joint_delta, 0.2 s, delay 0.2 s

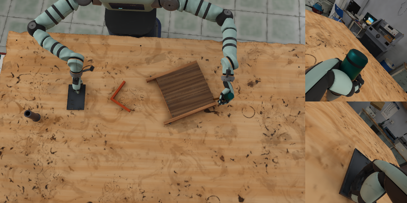R joints 75 72 -52 115 76 -96 103, 605 -245 2, 0 0 -100, 98 -22 0, 0, tips 15 33 91, 16 44 92, 5 37 58. L joints 38 86 -3 84 -110 40 -88, 695 500 175, 74 -63 -23, -54 -77 34, 0, tips 12 -41 101, 19 -40 102, 4 -31 96. Torso joints 82. Base. Camera 1035 175 1466, -25 -1 -97, -5 100 1

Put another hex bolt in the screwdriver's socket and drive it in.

R500500500500500500500500t499502499i500499500m500500501 L372495590619300417660500t505488495i496511494m500503498 B500500500
